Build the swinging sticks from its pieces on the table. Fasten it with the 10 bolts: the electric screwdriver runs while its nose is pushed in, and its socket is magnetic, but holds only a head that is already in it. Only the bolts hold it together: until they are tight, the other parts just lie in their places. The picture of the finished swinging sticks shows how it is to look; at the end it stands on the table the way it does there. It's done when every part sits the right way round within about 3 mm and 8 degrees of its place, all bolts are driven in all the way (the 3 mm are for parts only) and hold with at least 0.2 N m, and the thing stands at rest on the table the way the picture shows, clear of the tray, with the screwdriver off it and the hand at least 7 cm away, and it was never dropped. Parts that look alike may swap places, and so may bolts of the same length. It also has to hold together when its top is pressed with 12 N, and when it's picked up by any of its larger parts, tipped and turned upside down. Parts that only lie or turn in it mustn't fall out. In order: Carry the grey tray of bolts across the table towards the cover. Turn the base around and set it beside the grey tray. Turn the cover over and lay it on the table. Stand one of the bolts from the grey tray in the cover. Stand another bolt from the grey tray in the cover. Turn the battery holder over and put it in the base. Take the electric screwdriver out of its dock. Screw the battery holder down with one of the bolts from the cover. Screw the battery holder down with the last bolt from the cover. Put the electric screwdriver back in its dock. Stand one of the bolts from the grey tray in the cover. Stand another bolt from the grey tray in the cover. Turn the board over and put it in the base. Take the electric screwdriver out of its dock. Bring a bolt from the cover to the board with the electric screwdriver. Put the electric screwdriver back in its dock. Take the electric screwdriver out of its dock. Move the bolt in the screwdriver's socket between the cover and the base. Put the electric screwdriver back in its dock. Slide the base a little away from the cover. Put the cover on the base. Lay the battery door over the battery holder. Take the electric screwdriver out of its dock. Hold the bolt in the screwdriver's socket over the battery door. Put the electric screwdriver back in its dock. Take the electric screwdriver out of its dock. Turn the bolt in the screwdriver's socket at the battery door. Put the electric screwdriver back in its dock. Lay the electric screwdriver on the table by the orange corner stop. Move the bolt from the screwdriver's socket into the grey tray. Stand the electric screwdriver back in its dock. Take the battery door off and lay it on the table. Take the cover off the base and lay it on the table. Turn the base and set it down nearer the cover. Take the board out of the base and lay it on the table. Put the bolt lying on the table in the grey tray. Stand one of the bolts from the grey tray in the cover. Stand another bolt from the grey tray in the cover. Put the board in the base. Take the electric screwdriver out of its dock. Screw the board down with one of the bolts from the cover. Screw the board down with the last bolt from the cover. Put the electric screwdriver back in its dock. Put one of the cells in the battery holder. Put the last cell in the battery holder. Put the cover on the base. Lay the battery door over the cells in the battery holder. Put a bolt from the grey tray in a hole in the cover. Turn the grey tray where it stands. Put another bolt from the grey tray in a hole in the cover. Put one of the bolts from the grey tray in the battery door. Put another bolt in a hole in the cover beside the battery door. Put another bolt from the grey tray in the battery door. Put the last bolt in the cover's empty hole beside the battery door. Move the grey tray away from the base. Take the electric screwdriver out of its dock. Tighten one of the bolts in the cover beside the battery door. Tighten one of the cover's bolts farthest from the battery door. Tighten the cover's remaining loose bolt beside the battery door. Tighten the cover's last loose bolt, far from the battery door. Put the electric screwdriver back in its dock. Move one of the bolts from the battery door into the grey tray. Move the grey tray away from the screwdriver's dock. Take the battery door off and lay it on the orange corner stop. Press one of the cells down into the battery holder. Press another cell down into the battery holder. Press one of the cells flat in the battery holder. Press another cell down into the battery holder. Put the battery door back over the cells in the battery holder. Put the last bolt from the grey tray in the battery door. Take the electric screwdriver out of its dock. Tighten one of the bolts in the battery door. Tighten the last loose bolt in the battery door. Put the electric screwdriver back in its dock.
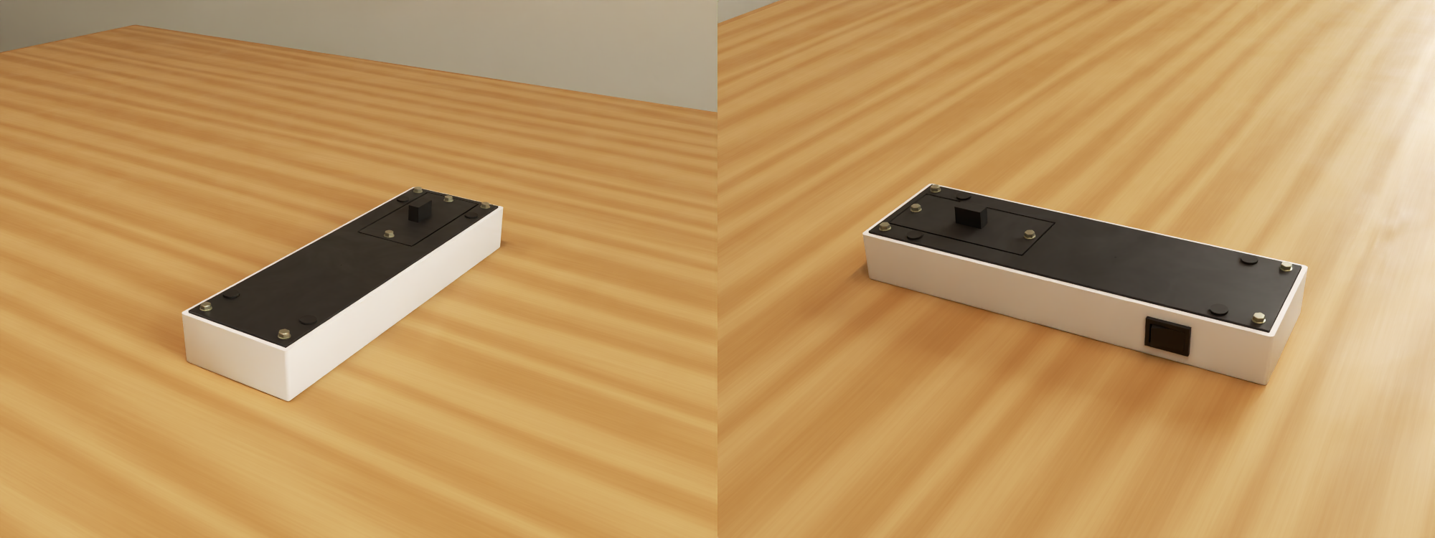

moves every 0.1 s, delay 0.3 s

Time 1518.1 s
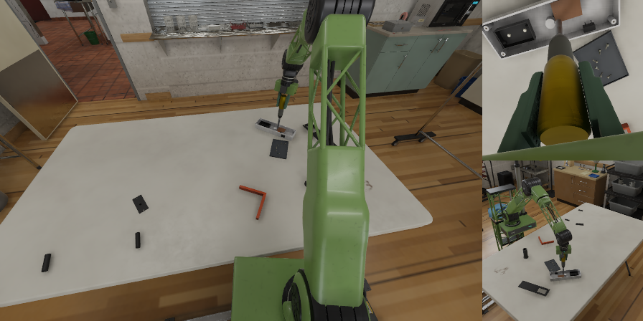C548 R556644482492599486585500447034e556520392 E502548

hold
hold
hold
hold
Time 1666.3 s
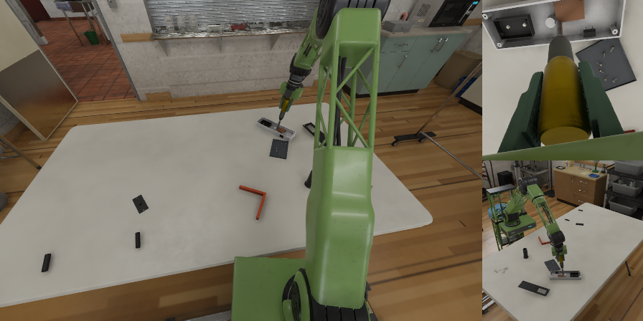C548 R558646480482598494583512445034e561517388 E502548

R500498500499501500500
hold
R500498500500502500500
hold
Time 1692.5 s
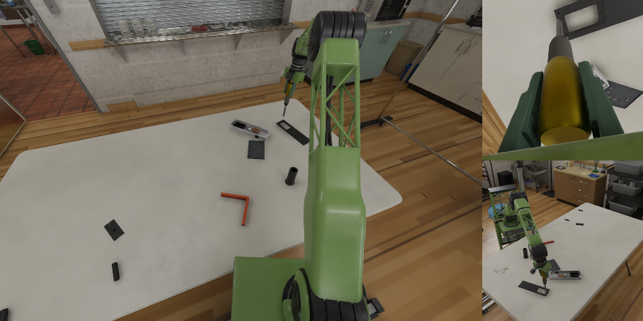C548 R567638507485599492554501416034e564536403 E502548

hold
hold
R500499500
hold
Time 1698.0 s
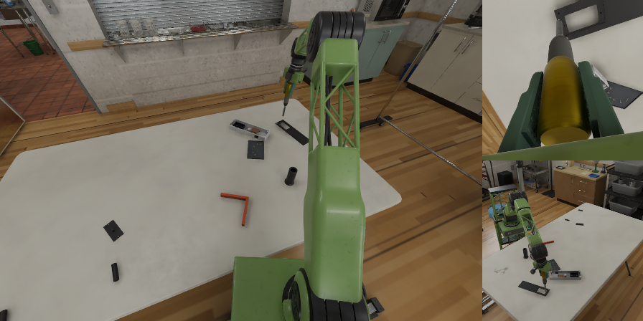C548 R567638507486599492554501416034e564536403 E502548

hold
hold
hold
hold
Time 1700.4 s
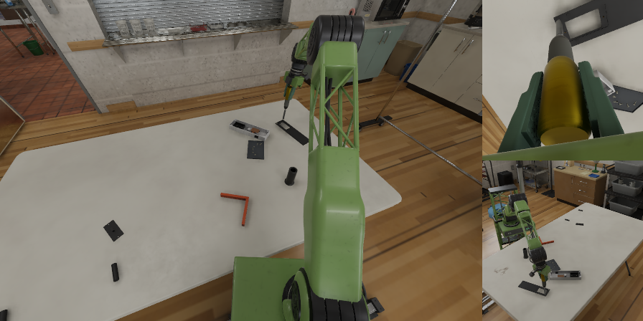C548 R568643508485599492550501413034e565539405 E502548

hold
hold
hold
hold
hold
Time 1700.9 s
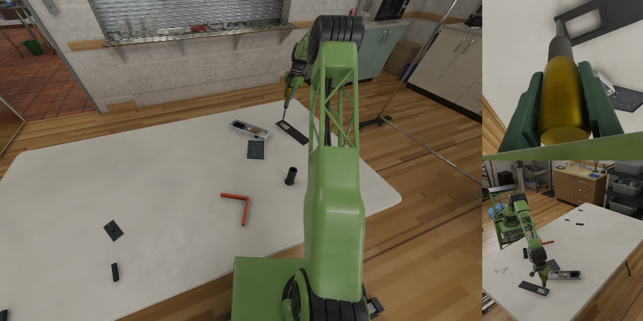C548 R568643508485599492550501413034e565539405 E502548

hold
hold
hold
hold
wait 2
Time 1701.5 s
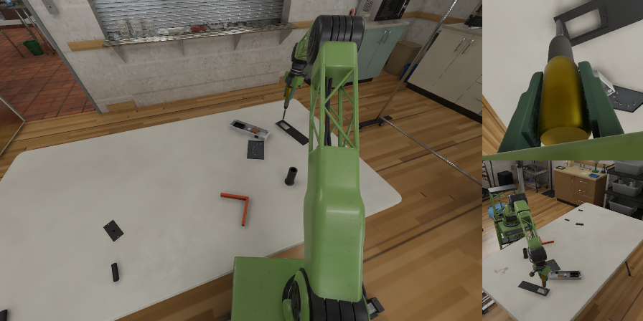C548 R568643508485599492550501413034e565539405 E502548

hold
hold
hold
hold
hold
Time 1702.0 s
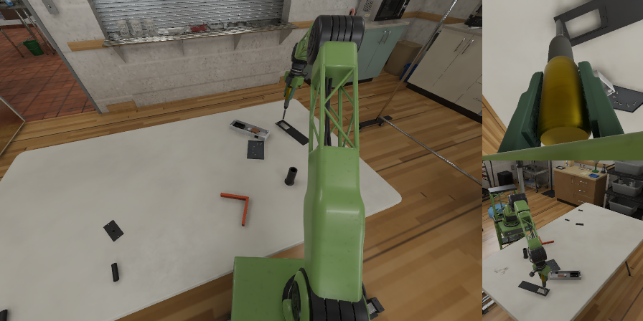C548 R568643508485599492550501413034e565539405 E502548

hold
hold
R500500499
R499501499
R499500500
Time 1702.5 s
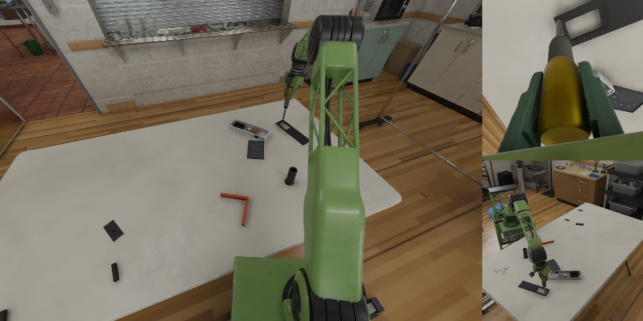C548 R568643508485599492550501413034e565539405 E502548

hold
hold
hold
hold
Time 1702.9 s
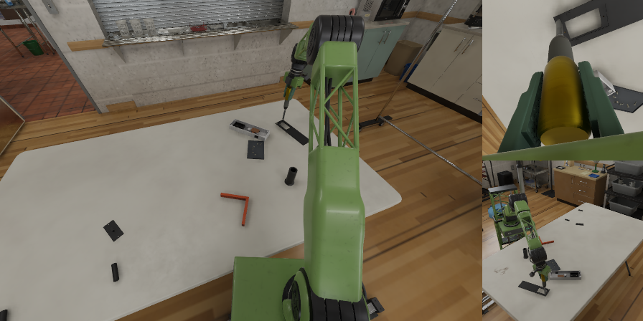C548 R568644508485599492550501413034e565539405 E502548

hold
hold
hold
hold
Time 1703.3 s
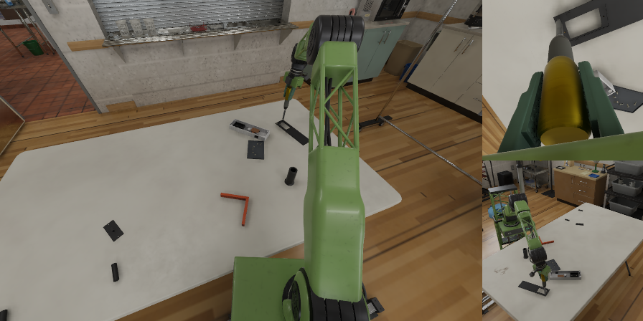C548 R568644508485599492550501413034e565539405 E502548

hold
hold
hold
hold
hold
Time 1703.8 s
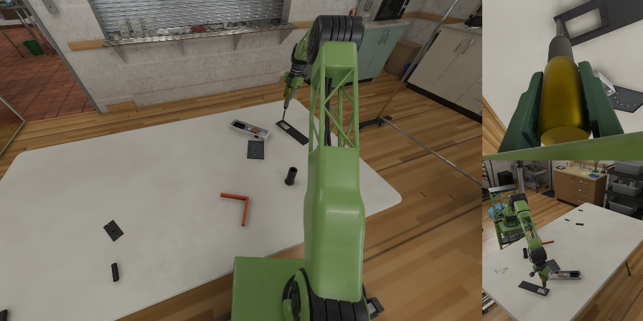C548 R568644508485599492550501413034e565539405 E502548

hold
hold
hold
hold
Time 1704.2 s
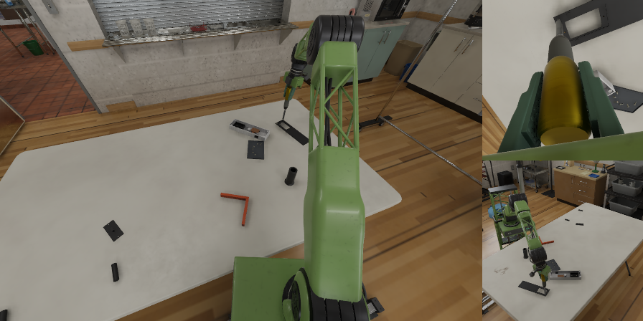C548 R568644508485599492550501413034e565539405 E502548

hold
hold
hold
hold
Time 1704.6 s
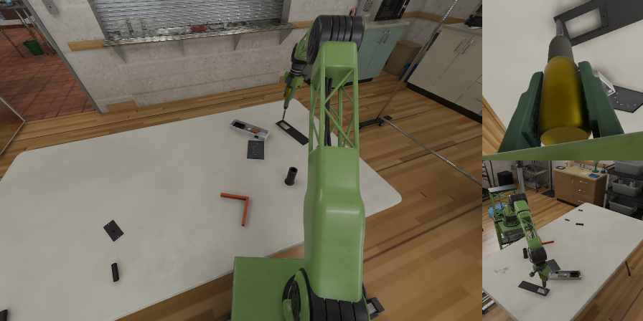C548 R568644508485599492550501413034e565539405 E502548

hold
hold
hold
hold
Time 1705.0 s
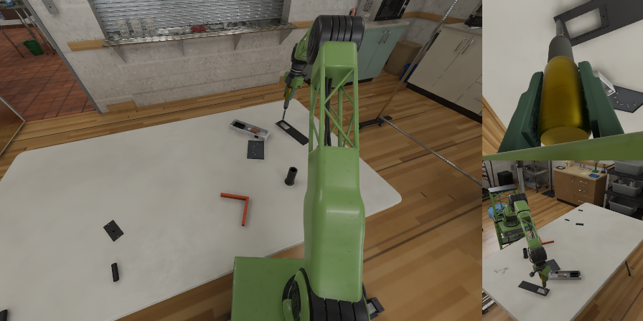C548 R568644508485599492550501413034e565539405 E502548

hold
hold
hold
hold
hold
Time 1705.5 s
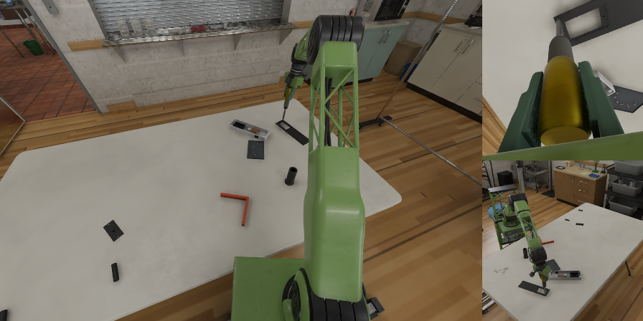C548 R568644508485599492550501413034e565539405 E502548

hold
hold
hold
hold
hold
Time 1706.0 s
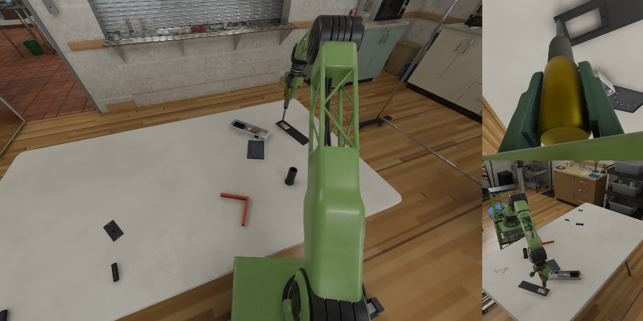C548 R568644508485599492550501413034e565539405 E502548

hold
hold
hold
hold
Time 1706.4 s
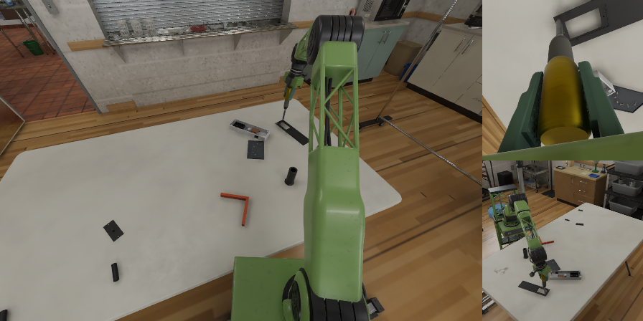C548 R568644508485599492550501413034e565539405 E502548

hold
hold
hold
hold
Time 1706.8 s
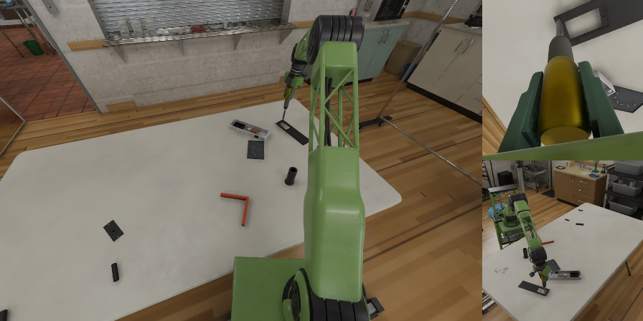C548 R568644508485599492550501413034e565539405 E502548

hold
hold
hold
hold
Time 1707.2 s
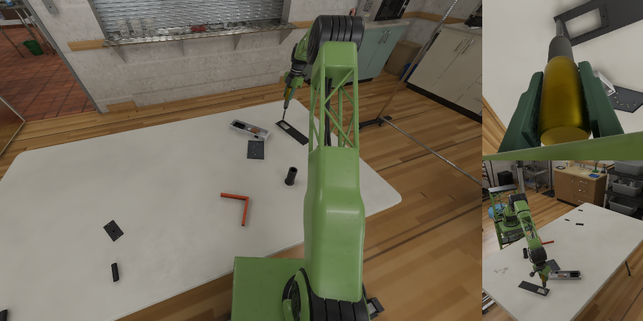C548 R568644508485599492550501413034e565539405 E502548

hold
hold
hold
hold
hold
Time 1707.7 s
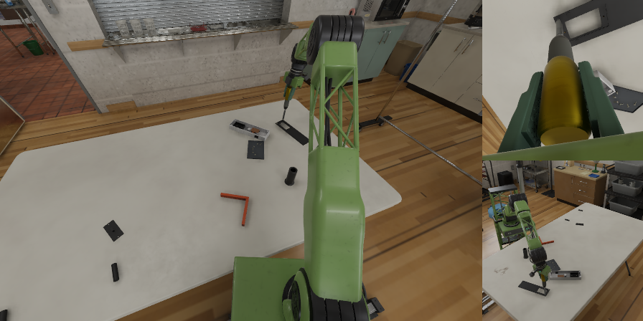C548 R568644508485599492550501413034e565539405 E502548

hold
hold
hold
hold
hold
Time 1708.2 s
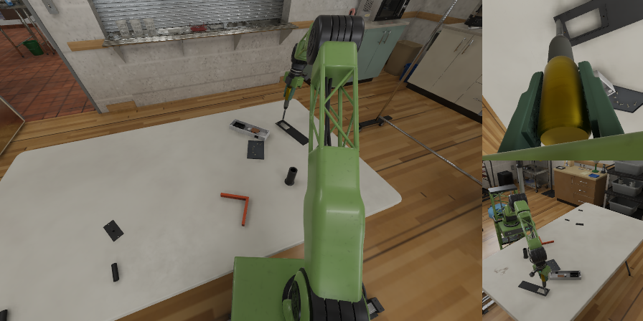C548 R568644508485599492550501413034e565539405 E502548

hold
hold
hold
hold
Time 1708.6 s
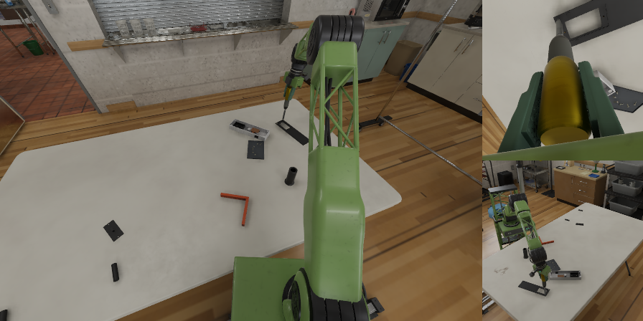C548 R568644508485599492550501413034e565539405 E502548

hold
hold
hold
hold
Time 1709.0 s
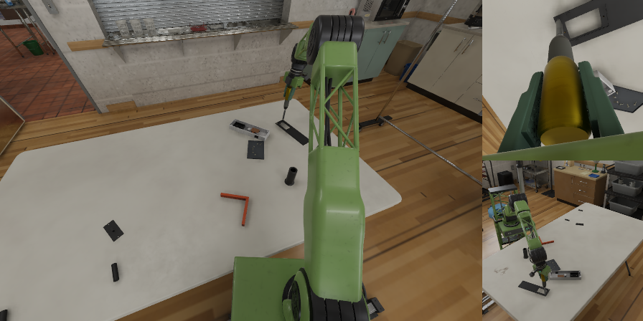C548 R568644508485599492550501413034e565539405 E502548

hold
hold
hold
hold
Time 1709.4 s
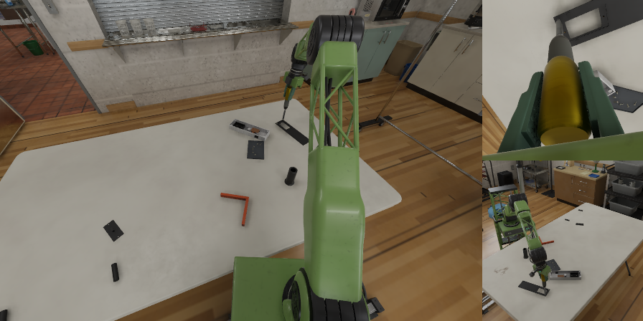C548 R568644508485599492550501413034e565539405 E502548

hold
hold
hold
hold
hold
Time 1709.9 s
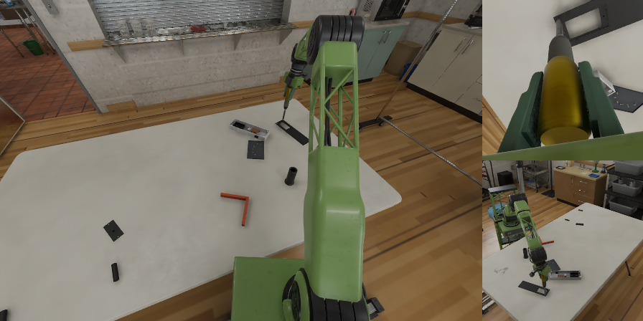C548 R568644508485599492550501413034e565539405 E502548

hold
hold
hold
hold
hold
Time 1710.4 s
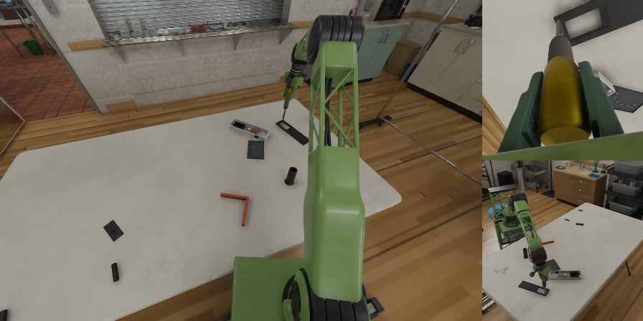C548 R568644508485599492550501413034e565539405 E502548

hold
hold
hold
hold
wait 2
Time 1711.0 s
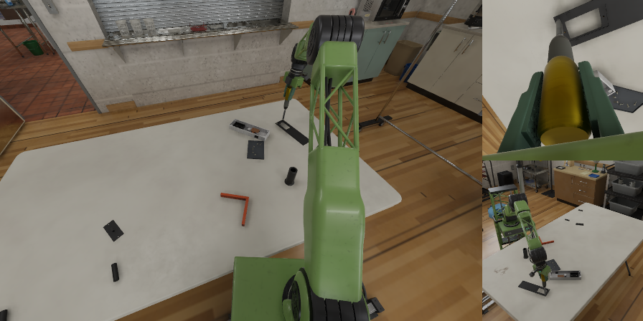C548 R568644508485599492550501413034e565539405 E502548

hold
hold
hold
hold
hold
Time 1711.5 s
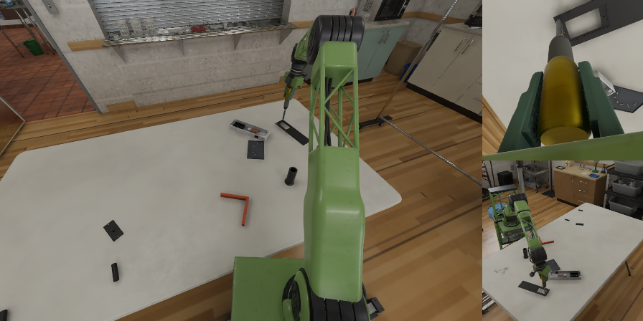C548 R568644508485599492550501413034e565539405 E502548

R499500500
hold
R500501500
hold
R500501500
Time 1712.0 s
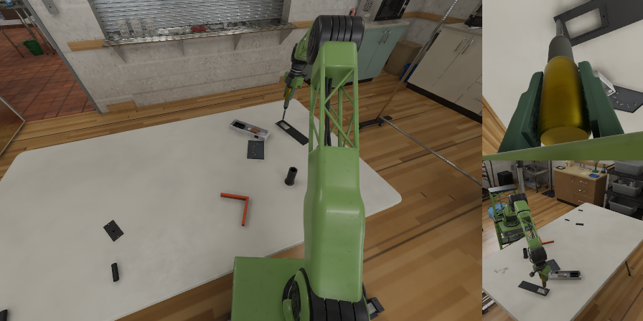C548 R568644508485599492550501413034e565539405 E502548

R500501500
R500501500
R500501500
R500501500
